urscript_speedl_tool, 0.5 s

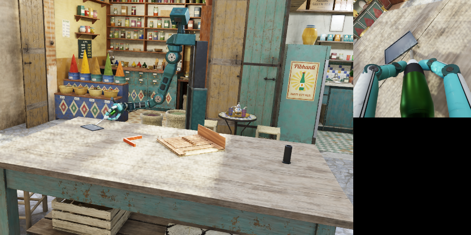R -496 551 2236, -62 43 -66, -6 81 58, 24, tips 0 -19 151, 18 11 151, -18 10 151. Base. Camera 605, 1 23 97, 100 -5 0

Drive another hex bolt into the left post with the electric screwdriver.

speedl(in_tool([0.001, -0.004, 0.007, -0.01, 0.00, 0.19]), a=5)
rq_move(240)
set_thumb([0.000, 0.000, 0.000])
set_index([0.000, 0.000, 0.000])
set_middle([0.000, 0.000, 0.000])
set_base([0.000, 0.000, 0.000])
